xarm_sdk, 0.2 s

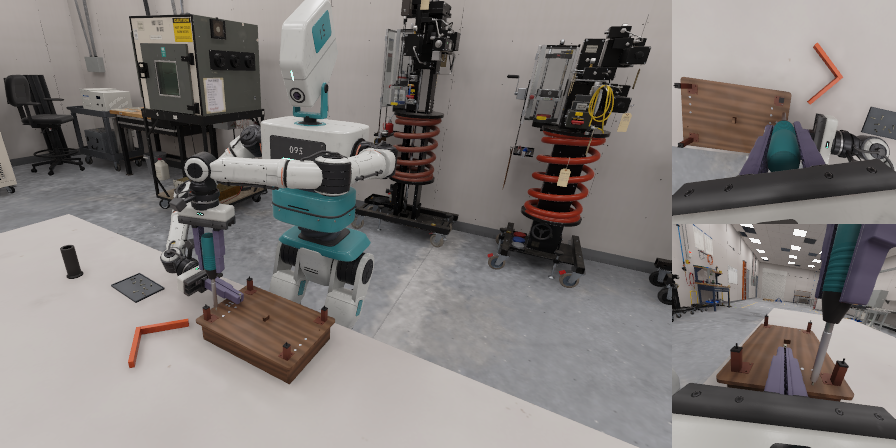R 451 8 89, 2 99 -14, 100 -2 0, 2. L 496 -27 201, 1 0 -100, 25 -97 0, 37. Base. Camera 1070 628 687, -81 -42 -40, -48 88 4
right.set_servo_cartesian([451.0, 8.3, 88.6, -178.8, -81.7, 87.6])
right.set_gripper_position(13)
left.set_servo_cartesian([496.1, -27.2, 201.0, -180.0, -0.9, 14.7])
left.set_gripper_position(246)
base.move(0.0, 0.0, 0.0)

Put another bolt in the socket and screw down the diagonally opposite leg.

right.set_servo_cartesian([452.0, 26.9, 82.2, -178.8, -81.4, 87.4])
right.set_gripper_position(19)
left.set_servo_cartesian([495.5, -27.7, 202.0, -180.2, -0.5, 14.7])
left.set_gripper_position(0)
